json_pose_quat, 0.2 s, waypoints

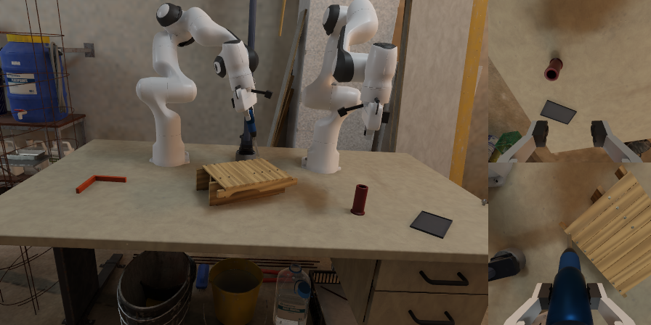R 239 1 273, 5 28 -96, 97 -25 -2, 36. L 440 394 270, 0 -1 -100, -97 26 0, 46. Camera 1473 -35 515, -94 2 -33, 0 100 5
{"right": {"position": [0.239, 0.001, 0.273], "rotation": [0.095, -0.785, -0.603, -0.106], "gripper": 0.036}, "left": {"position": [0.440, 0.394, 0.270], "rotation": [0.002, 0.609, -0.793, 0.003], "gripper": 0.046}}

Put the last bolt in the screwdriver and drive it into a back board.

{"right": {"position": [0.240, 0.005, 0.274], "rotation": [0.082, -0.787, -0.605, -0.092], "gripper": 0.027}}
